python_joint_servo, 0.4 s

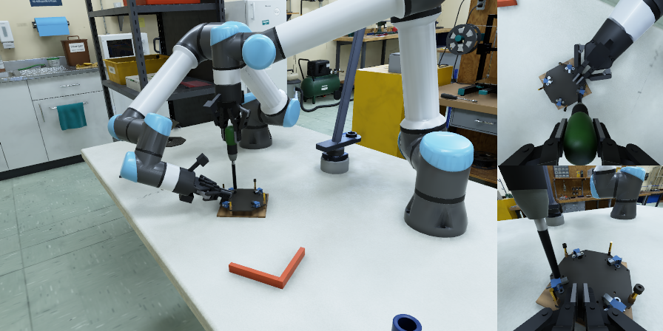R joints 18 46 79 66 58 22, 459 -11 804, -85 28 -45, 33 94 -5, 6. L joints 39 11 98 109 89 61, 404 -32 974, -1 -1 -100, 37 -93 0, 36. Camera 917 860 1295, -50 -78 -38, -83 55 -5
right.servo_j([0.320, 0.801, 1.371, 1.160, 1.005, 0.375])
right.gripper.move(0.006)
left.servo_j([0.678, 0.190, 1.711, 1.903, 1.562, 1.059])
left.gripper.move(0.036)

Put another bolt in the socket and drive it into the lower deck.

right.servo_j([0.316, 0.786, 1.350, 1.133, 1.015, 0.384])
right.gripper.move(0.008)
left.servo_j([0.678, 0.173, 1.667, 1.842, 1.562, 1.059])
left.gripper.move(0.026)
